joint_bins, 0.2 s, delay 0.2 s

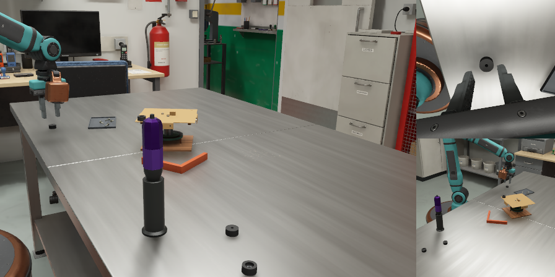R joints -29 -13 128 0 65 110, 436 204 52, 0 0 -100, 99 15 0, 36. Base. Camera 196 -1273 398, 49 82 -29, 86 -51 2

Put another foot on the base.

119 131 126 110 136 144 83 128 128 128
